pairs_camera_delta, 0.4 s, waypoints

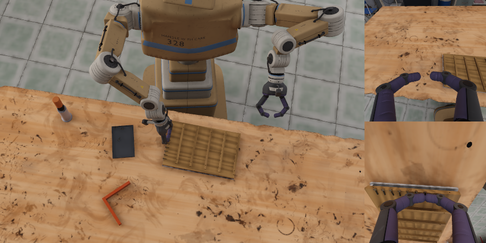R -56 61 1818, 21 45 87, 19 -89 41, 0, tips 0 -7 129, 0 6 130. L 351 -15 1637, -4 94 35, -100 -4 0, 17, tips 0 17 130, 0 -16 130. Base. Camera 1742, 2 -37 -93

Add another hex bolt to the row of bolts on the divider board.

R: position x=-1 y=+2 z=+4 thumb thumb_x=+0 thumb_y=+0 thumb_z=+0 index index_x=+0 index_y=-2 index_z=-2 | L: position x=+0 y=+0 z=+0 grip=+1 thumb thumb_x=+0 thumb_y=+0 thumb_z=+0 index index_x=+0 index_y=+1 index_z=+0 | base forward=+0 left=+0 turn_left=+0.0
